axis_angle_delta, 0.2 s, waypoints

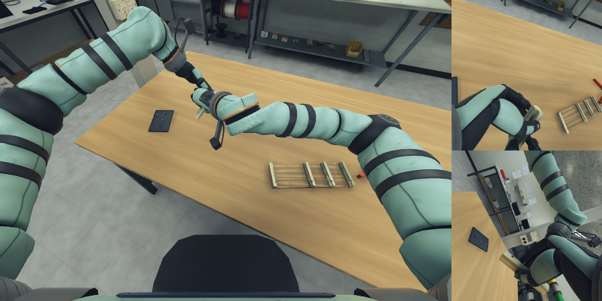R 517 66 266, 60 9 -79, 48 75 46, 10, tips 13 26 104, 18 49 105, 4 50 105. L 548 44 281, -54 -67 -51, -71 4 70, 15, tips 13 -23 104, 18 -51 105, 3 -50 105. Base. Head 0 48. Camera 145 1 582, 56 0 -83, 0 -100 0

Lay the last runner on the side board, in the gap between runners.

right gripper: 0.0; thumb: 0.1 1.1 -0.3; index: -0.1 -0.8 -0.3; middle: 0.0 -0.3 -0.1
left gripper: 1.7; thumb: 0.0 0.1 0.0; index: 0.0 -0.2 0.0; middle: 0.0 -0.2 0.0
base: 0.0 0.0 0.0
head: -0.1 0.0
